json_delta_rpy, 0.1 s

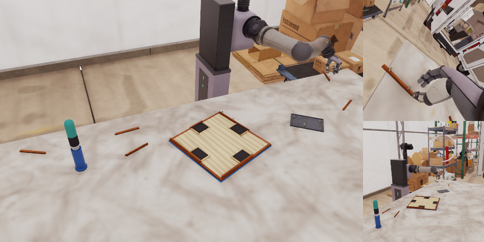R 461 -326 55, -1 1 -100, 92 -40 -1, 20, tips 12 23 105, 20 56 106, 5 56 106, -8 34 56. Base. Camera -861 -1488 914, 28 74 -61, 94 -35 0

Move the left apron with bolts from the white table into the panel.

{"arm": {"position": {"x": 0.4, "y": 0.0, "z": -1.8}, "grip": 0.17, "thumb": {"thumb_x": 1.0, "thumb_y": 2.0, "thumb_z": -1.0}, "index": {"index_x": 0.0, "index_y": 1.0, "index_z": -1.0}, "middle": {"middle_x": 0.0, "middle_y": 0.0, "middle_z": -1.0}}}
